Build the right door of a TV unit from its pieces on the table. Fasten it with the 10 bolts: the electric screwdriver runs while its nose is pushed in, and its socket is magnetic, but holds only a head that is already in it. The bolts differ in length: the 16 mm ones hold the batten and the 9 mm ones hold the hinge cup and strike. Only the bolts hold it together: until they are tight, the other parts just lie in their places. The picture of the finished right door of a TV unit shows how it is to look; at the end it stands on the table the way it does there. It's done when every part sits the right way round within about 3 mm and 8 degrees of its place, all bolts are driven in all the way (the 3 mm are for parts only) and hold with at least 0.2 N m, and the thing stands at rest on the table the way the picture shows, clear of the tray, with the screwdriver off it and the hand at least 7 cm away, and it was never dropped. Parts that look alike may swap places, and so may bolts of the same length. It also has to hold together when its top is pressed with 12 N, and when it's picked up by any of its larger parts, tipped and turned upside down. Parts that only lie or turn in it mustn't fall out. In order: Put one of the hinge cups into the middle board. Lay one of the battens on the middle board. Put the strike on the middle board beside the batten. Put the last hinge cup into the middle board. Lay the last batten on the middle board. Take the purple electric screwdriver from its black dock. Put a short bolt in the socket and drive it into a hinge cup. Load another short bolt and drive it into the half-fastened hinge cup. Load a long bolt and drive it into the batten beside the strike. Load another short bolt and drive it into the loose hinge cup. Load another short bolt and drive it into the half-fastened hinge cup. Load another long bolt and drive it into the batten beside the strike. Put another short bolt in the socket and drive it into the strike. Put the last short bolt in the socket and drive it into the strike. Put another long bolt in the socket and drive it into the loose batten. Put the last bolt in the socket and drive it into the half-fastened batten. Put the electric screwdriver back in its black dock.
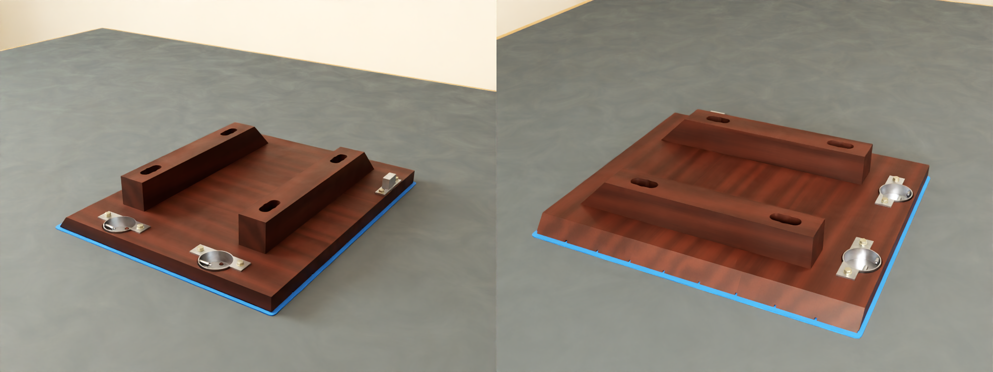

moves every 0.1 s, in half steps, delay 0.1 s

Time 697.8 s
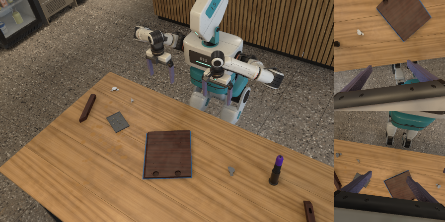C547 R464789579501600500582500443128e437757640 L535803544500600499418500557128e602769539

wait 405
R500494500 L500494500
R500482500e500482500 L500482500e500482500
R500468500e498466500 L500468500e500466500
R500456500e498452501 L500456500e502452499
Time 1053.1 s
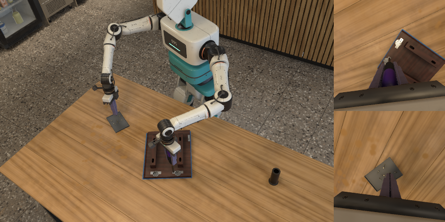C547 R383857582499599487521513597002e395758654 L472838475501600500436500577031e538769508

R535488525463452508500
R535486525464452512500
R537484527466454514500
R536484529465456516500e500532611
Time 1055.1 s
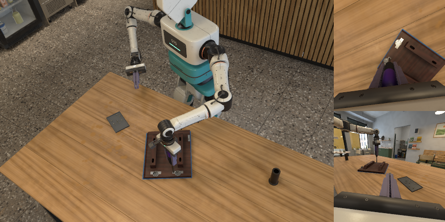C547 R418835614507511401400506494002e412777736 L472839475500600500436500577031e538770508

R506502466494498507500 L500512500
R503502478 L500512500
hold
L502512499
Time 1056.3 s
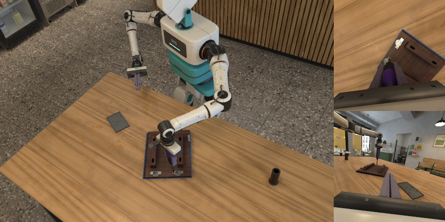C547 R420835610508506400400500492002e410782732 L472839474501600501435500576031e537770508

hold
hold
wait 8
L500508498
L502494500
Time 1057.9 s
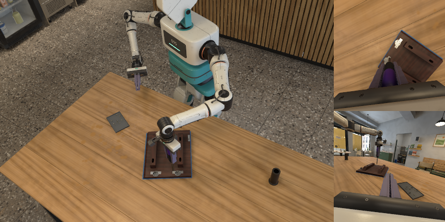C547 R420835610508506400400500492002e410782732 L472832475501600500436500577031e538768508

L475456570
L471470586
L470480591
L468482591
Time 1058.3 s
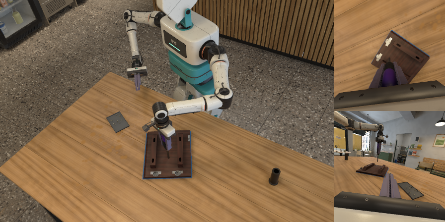C547 R420835610508506400400500492002e410782732 L466823490501600500436501577031e538765508

L466480590
L466480590e471488501
Re503504503 L467482593
L463482594e457490506
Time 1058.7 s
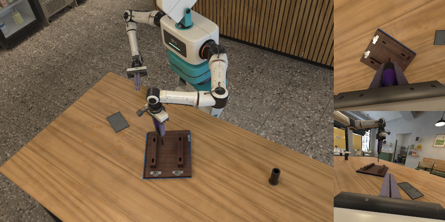C547 R420835610507506400400500492002e410782732 L458819513500600500436500577031e531763509

L461480593
L462478590
L464482588
L462480588
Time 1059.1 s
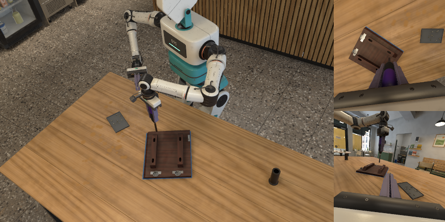C547 R420835610508506400400500492002e410782733 L450816531501600500436500577031e522762510

L462480588
L462482590
L461484593
L463484594
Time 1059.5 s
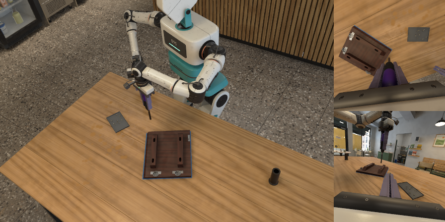C547 R420835610508506400400500492002e410782733 L441812550501600500436501577031e508759515

L465482592
L467478593
L467476593
L467476593
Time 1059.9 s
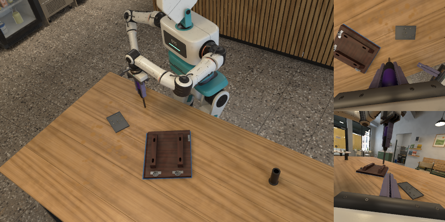C547 R420835610507506400400500492002e410782733 L433808571501600500436500577031e492756524

L467478593e444474561
L467480593
L468482591
L470486589
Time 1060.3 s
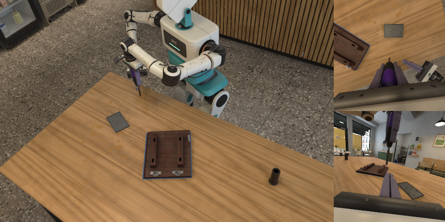C547 R420835610508506400400500492002e410782733 L426803592501600500436501577031e479751538

L474492582
L478500565
L483506543
L491506520
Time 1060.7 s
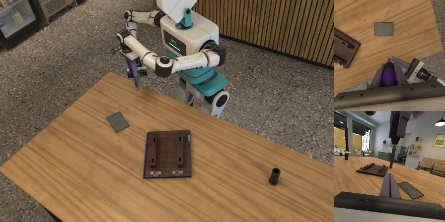C547 R420835610508506400400500492002e410782733 L420803608501600500436500577031e470749553

hold
L500498500
hold
hold
hold
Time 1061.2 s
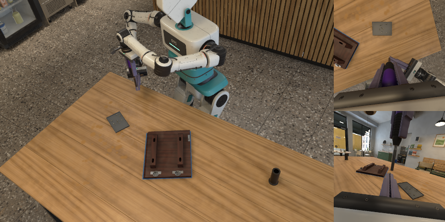C547 R420835610508506400400500492002e410782733 L419803609500600500436500577031e469750555

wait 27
L505502505
L508506508
L507508506
L504506501
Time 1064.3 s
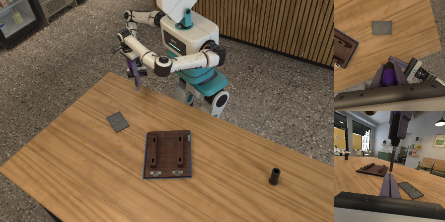C547 R420835610508506400400500492002e410782733 L421805611500600500436500577031e469750555

L502506500
L500506500
L500508500
L500510500
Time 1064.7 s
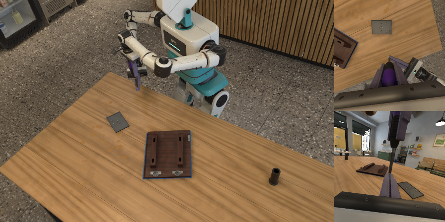C547 R420836610507507400400500492002e410782733 L421806611500600501436500577031e469751554

L500510498
L499512498
R500492498
L500508498
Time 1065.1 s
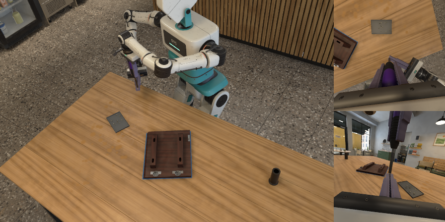C547 R420836610507508401400500493002e410782733 L421807610500600501436500577031e469751554

hold
hold
hold
L500506502
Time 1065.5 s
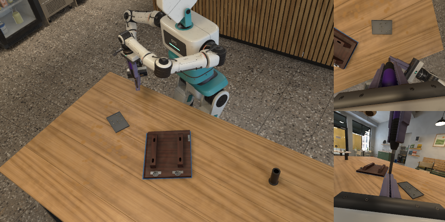C547 R420836610507507400400500493002e410782733 L421807610500600500436500577031e469751554

L500500502
L500496502
L500498502
hold
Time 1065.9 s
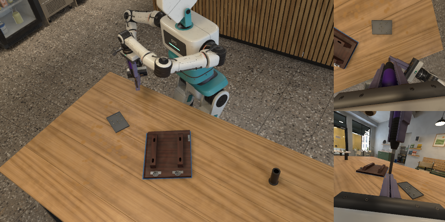C547 R420835610507506400400500493001e410782733 L421806610500600500436500577031e469751554

L500502500
hold
hold
hold
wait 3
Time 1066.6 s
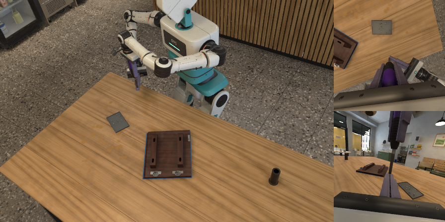C547 R420835610507506400400500493001e410782733 L421807610500600500436500577031e469751554

hold
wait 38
R500498500500500500515
hold
hold
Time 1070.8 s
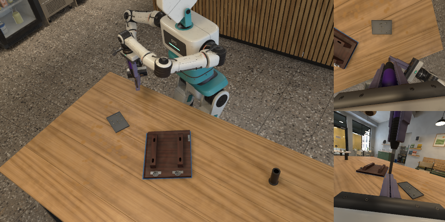C547 R420835610508507401400500492001e410782733 L421807610501600500436500577031e469751554

hold
hold
hold
R499502512 L500486500
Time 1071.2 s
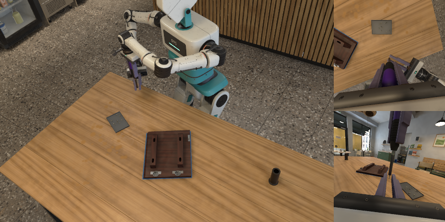C547 R420835610508506400400500492016e410782733 L421807610500600500436500577031e469751554

R499500531 L500468500
R498498526510500500500 L510464486
R495498497526500504500 L529478464500502500500
R494500476532500506500 L536492455
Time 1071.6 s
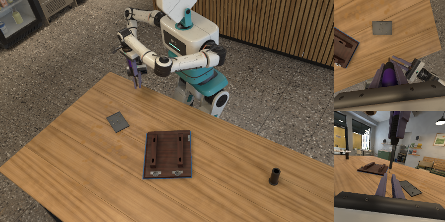C547 R419835614507512401400500493016e413777737 L422802608500600500436500577031e472749550

R494502472527498507500 L527500463e523492462
R494504476519498507500 L518502476e521484474
R495504476515498506500 L515502479
R498504475517498506500 L516502475e518492478
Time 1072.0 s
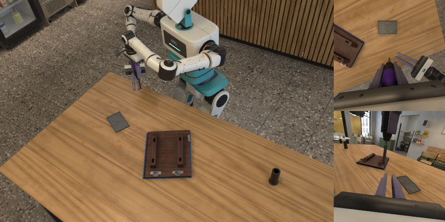C547 R418835608507529405400496491016e412776736 L427802601500600501437500577031e476747545

R500502475517498508500e505536495 L517502473
R499502477517498506500e511546497 L516500477
R489506469526496512500 L525502465
R476508453538490523500e472558438 L541508440
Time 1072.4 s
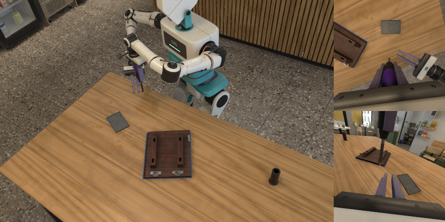C547 R418836603508542409401493488016e412783734 L431803596500600501437500577031e480747539

R466512444544482531500 L552516422
R465514448545478534500e447546386 L553514416
R469516458543472533500 L554514421
R472516464541466533500 L553514424
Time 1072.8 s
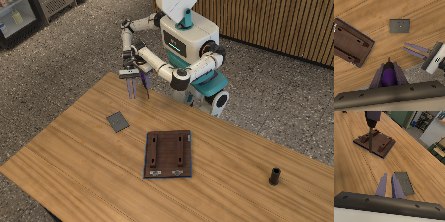C547 R412838590506571430408476468016e401796709 L443806578500600501437499577031e496751522

R471520466538462532500 L551514426
R469524468536460529495 L553514424
R467524474535458527500 L554512422
R469522476531454526500 L552510422
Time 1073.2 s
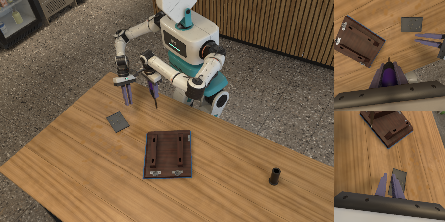C547 R406843583505587451426470439016e395794690 L453809564500600501437499577031e509754515

R468522480528452521505 L554508422
R467520484526450519500 L556508421
R467520484525448516500 L556510421e592510487
R468524486525446514500 L558514423
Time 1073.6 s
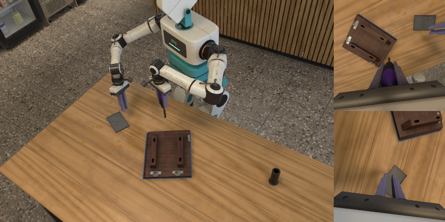C547 R399847578504596473459477412011e394789671 L466812546500600501437499577031e529758509

R468524488524444512500 L555514425
R465522490520444509500 L555514425
R467528492517450508500 L546524439
R474540496513458505500 L530538460
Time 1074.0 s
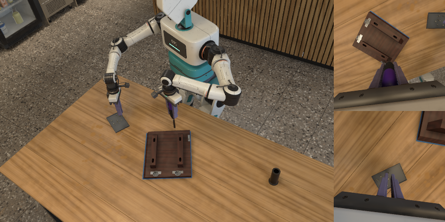C547 R392853575503600492501492400011e397785655 L478815530500600501437499578031e549762509

R482546498508472502500 L515544479e526508504
R492546500504488501500 L506540493
R498532500 L500526500
hold
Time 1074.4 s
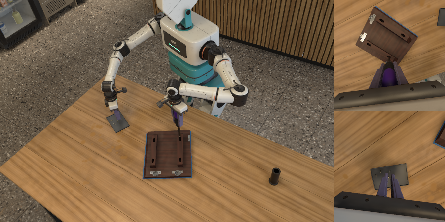C547 R388862575502600500523500403011e401787648 L483824524501600501437500577031e555764510

R500502500
hold
L500498500
hold
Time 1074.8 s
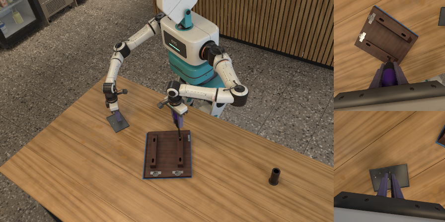C547 R388864575501600500523500403011e401788648 L483826524501600500437500577031e555764510

hold
hold
hold
hold
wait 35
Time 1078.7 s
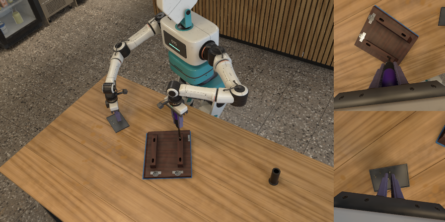C547 R388864575501600500523500403011e401788648 L483826524501600501437500577031e555764510

hold
hold
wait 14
R502504500500502500500 L500500500
R506514501500506502500 L499508498
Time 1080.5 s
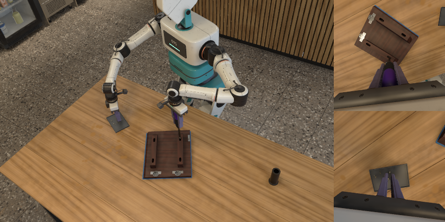C547 R388864575501600500522500403011e401788648 L483826524501600501437500577031e555764510

R508520502500508502500 L499514498
R504518501 L500516500
R502512500 L500514500
L502512500
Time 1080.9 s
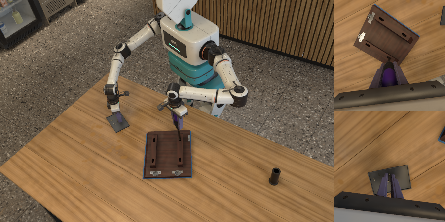C547 R389868575500600500518500402011e402789648 L483829523501600501437500577031e555765510

L500508500
L500506500
L500506500
L500504500
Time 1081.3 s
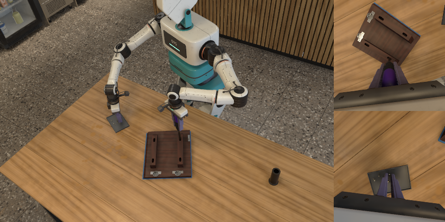C547 R389868575500600500518500402011e402789648 L483831523501600501437500577031e556766510

L500502500
L500502500
L500504500
hold
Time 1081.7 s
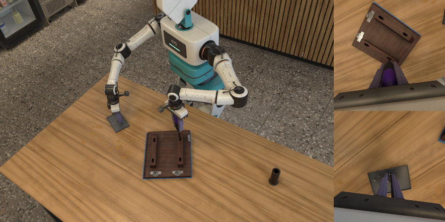C547 R389868575500600500518500402011e402789648 L483833523501600501437500577031e556766510

L500502500
hold
L500500498
R500502500500500500496
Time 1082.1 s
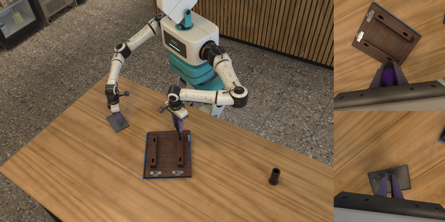C547 R389868575500600500518500402011e402789648 L483833523501600501437500578031e556767510

L498500500
R500502500500500500496
L500498500
L500496500498500501500
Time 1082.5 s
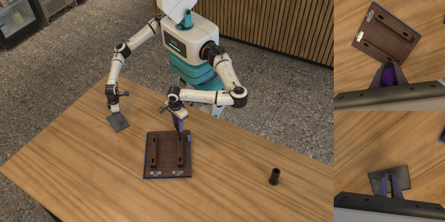C547 R389868575500600500518500402007e402789648 L483834523501600501437500577031e556767510

R500502500500500500497
hold
hold
hold
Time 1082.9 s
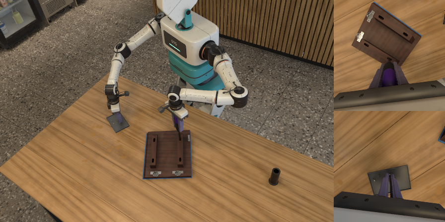C547 R389868575500600500518500402007e402789648 L483833523500600500437500577031e556767510

hold
hold
hold
hold
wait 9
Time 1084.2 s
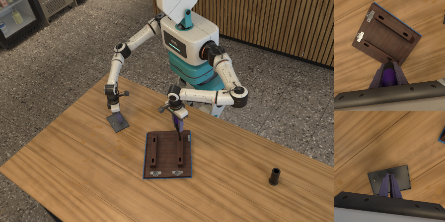C547 R389868575500600500518500402006e402789648 L483833523500600500437500577031e556767510

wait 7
R503502505 L500500500
R507500512 L500504500
R509500514 L500506500
L500506500
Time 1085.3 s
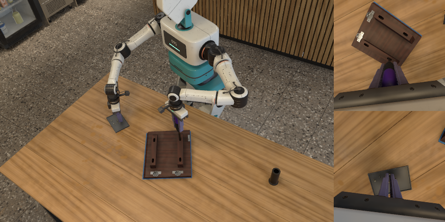C547 R390868576500600500518500402006e401790649 L483834523500600500437500577031e556767510

R501500502500500500505 L500506500
hold
hold
hold
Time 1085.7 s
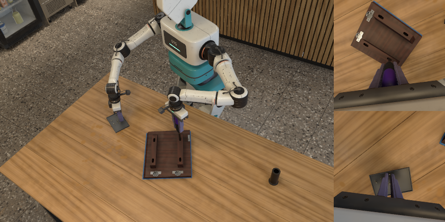C547 R391868577500600500518499402011e401790651 L483835523500600500437500577031e556767510

R497500497 L498502500
R491498496 L498506500
R489498495500500500496 L498508500
hold
